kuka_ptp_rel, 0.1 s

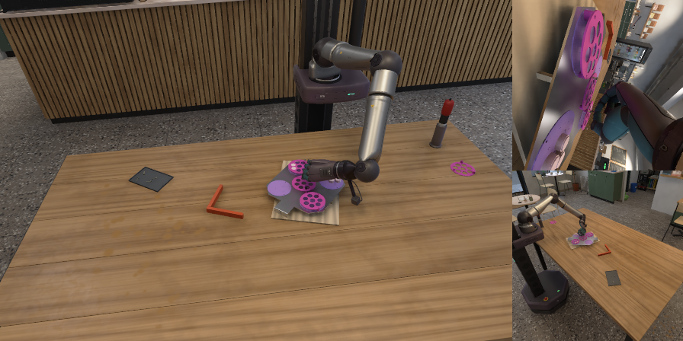R joints -17 79 -35 65 -14 87 62, 475 -141 61, -86 -10 -50, 12 -99 0, 0, tips 18 38 106, 19 51 108, 6 43 71, -10 40 64, -21 39 57. Torso joints 684. Base. Camera 1454 -401 877, -78 5 -62, 10 99 -4

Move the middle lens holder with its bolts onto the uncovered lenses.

PTP_REL {A1 0.17, A2 0.52, A3 0.04, A4 -0.50, A5 0.01, A6 0.16, A7 0.00}
